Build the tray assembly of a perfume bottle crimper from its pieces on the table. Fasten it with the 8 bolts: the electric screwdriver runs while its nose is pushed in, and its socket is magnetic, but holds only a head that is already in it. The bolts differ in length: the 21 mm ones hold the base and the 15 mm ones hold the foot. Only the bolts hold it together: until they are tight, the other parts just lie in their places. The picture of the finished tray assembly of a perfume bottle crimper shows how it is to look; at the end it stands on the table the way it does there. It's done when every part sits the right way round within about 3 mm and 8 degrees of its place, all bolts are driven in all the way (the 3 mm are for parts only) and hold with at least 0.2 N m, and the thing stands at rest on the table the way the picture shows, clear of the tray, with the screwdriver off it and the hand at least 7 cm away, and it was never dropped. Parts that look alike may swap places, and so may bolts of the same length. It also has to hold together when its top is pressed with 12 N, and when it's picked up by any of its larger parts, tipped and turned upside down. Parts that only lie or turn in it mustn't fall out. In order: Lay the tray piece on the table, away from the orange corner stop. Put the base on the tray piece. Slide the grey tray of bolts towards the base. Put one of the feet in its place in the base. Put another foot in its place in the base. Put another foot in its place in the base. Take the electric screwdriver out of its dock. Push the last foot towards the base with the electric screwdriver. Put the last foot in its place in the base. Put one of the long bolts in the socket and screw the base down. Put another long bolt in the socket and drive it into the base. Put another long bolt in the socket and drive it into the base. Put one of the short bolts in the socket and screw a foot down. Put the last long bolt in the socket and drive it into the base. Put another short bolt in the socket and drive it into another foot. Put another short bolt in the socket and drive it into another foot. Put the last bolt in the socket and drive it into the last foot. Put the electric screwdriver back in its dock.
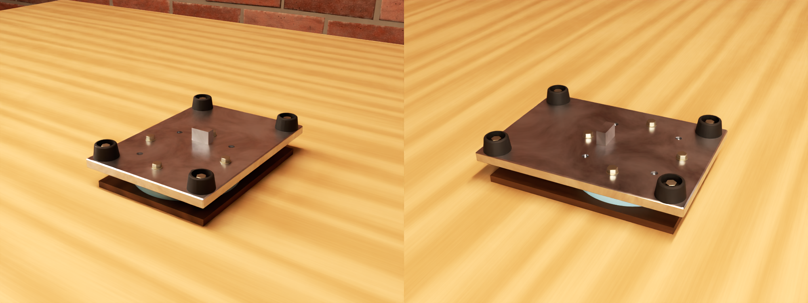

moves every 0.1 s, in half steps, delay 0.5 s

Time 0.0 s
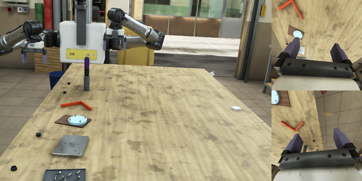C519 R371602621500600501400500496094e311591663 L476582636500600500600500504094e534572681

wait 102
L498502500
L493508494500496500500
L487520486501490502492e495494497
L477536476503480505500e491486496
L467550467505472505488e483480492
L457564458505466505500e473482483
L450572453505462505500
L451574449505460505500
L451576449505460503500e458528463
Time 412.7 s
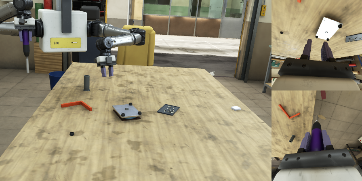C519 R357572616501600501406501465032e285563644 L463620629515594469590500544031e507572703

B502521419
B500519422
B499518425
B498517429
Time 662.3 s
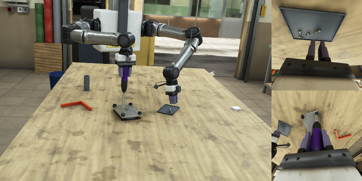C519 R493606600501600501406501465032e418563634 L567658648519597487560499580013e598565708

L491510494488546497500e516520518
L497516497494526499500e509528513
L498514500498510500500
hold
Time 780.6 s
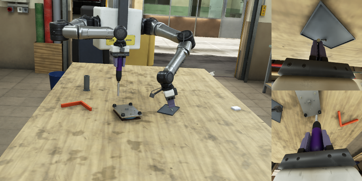C519 R487601637501600501406501465032e407560635 L563658640527596502495500600003e588568700

R567498527 L421498518484484572500
R556504522 L420508517484484572500
R539504516 L423510518483482570500
R527504509 L430510518480484565500
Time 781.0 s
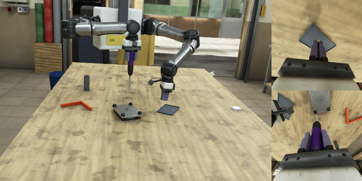C519 R503593642501600501406501465032e425555634 L547652644481598498485499599003e598574710

R514500503 L447508514483486551500
L465508508487490536500
L481504501493494519500
hold
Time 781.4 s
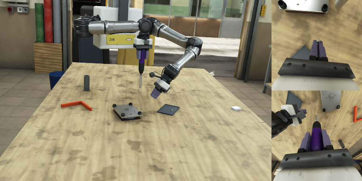C519 R517593648501600501406501465032e437555636 L530651648436575484474499596003e602591722

hold
hold
hold
hold
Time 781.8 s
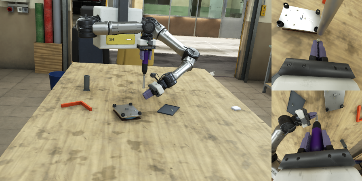C519 R520594648501600501406501465032e439555636 L520653650418549470466499594003e600606731

hold
hold
hold
hold
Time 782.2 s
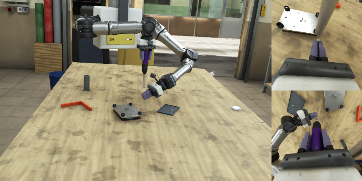C519 R520594648501600501406501465032e439555636 L520653650417548470465499594003e600606731

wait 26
R500502500
R500508502
R497516503
R495524505
R495526505
R497520503
R500512502
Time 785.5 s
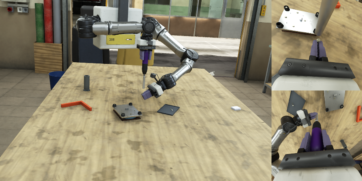C519 R520595648501600501406501465032e439556636 L520653650417548470465499594003e600606731

R500506500 L502498500
R500504498
hold
R500500498
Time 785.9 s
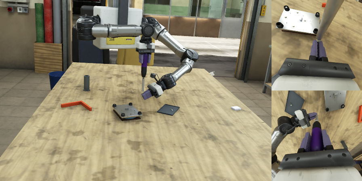C519 R519600649501600501406501465032e438558636 L520653650417548470465499594003e600606731

R502498499
R502500500
R501500502
R501500504
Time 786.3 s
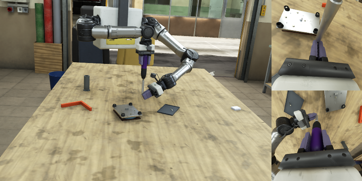C519 R519601649501600501406501465032e438559636 L520653650418548470465499594003e600606731

R499500504
R498500501
R496500499
R497500497
R499500496
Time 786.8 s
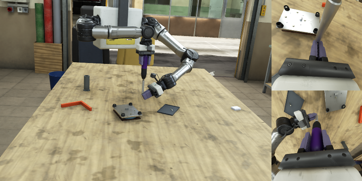C519 R519601649501600500406501465032e438559636 L520653651418548470465499594003e600606731

hold
R501496496
R503496497500508502500
R502496499500522502500
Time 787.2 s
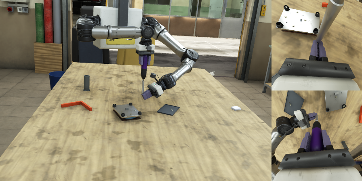C519 R518601650501600501406501465032e438560636 L520652650417548470465499594003e600606731

R501496502498532500500
R500496502498538500500
R500496500498538500500
R500498498500538500500
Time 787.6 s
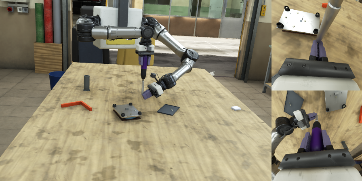C519 R519602649501600502406502466032e438560636 L520652650417548470465499594003e600606731

R500498498500538500500
R500498500498538500500
R500498500498538500500
R500498498498538500500
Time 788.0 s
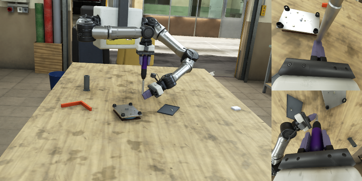C519 R519602650501600501401501489032e438560636 L520652650417548470465499594000e600606731

R500498498500538500500
R500498498500536498500
R500498500499536498500
R500498500498538500500e500492500
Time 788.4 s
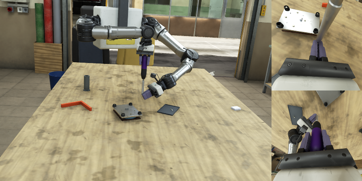C519 R519601650501600501401501517032e438560636 L520653650417548470465499594000e600606731

R502498500498538500500
R500498498500538500500
R500500500500538498500
R500500500499536498500
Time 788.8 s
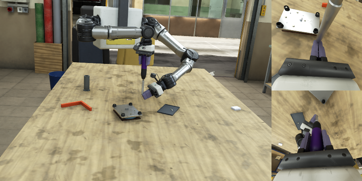C519 R518601650501600501410501543032e438560636 L520652650418548470465499594002e600606731

R502500500498536500500
R502500499498538500500
R500500498499538498500
R500500498499538498500
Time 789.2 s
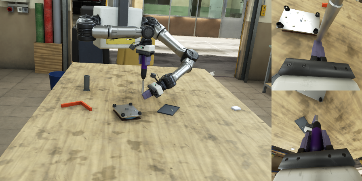C519 R519601650501600501425500567032e438559636 L520652650418548470465499594000e600605731

R500500498499538498500
R500500498500538500500
R500500498498530500500
R500500500498516500500
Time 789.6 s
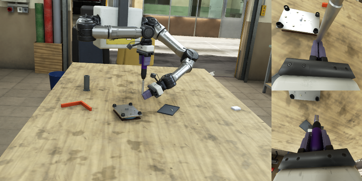C519 R519602650501600500446500584032e438559636 L520653650418548470465499594000e600605731

hold
hold
hold
hold
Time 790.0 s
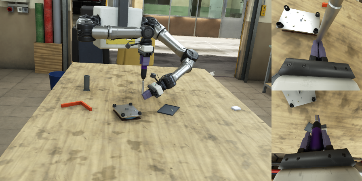C519 R519602650501600500471500596032e438560636 L520653650418548470465499594003e600605731

R500498498
hold
hold
hold
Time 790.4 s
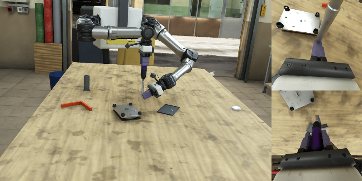C519 R519602650501600500475500597032e438560636 L520652650417548470465499594000e600605731

hold
R500500498
hold
R500502498 L500498500500500502514
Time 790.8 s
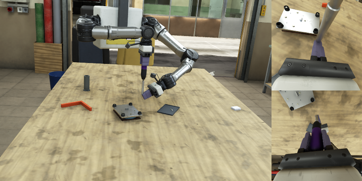C519 R519602650501600500475500597032e438560636 L520652650418548470465499594000e600605731

L500500500500500500513
R500502500
hold
L500498498
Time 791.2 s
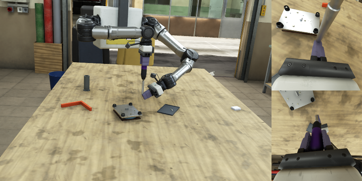C519 R519602650501600500475500597032e438560636 L520653650418548470465499594000e600605731

hold
hold
hold
hold
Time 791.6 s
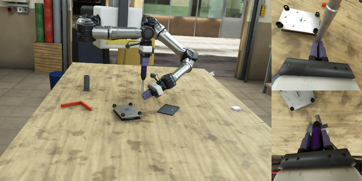C519 R519602650501600499475501597032e438560636 L520653651418548470465499594013e600605731

R499498498500494498500
R493496496500482498500
R483494492500462500500
R476494490498442500500
R470500488500428500500
R470508488500420500500
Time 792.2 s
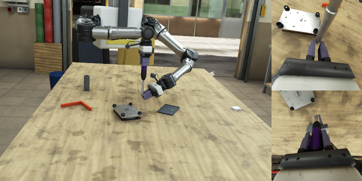C519 R519603650501600500475501597032e438560636 L520652650418548470465499594013e600605731

R472514489500418502500
R472516489500416502500
R472518489500416500500
R472518489502418500500
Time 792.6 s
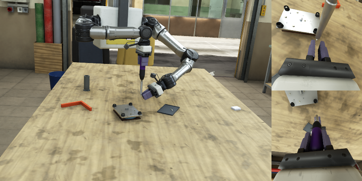C519 R515602648502600500445502583032e433560635 L520652650417548470465499594013e600605731

R472516489500420500500
R474514489500422500500
R478512490500436500500e478498499
R485508494500456500500 Le503500497
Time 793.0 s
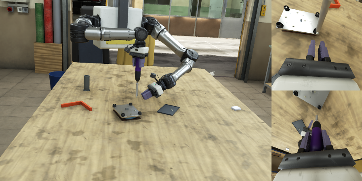C519 R508605646501600500407501537032e427562634 L520653650418548470465499594013e600605731

R493502496500476500500 L500500500
R498496500500490500500
R500502500
hold
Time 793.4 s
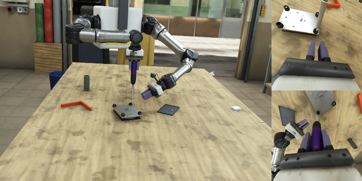C519 R503609643501600501402501481032e421563634 L520652650417548470465499594013e600606731

hold
hold
hold
hold
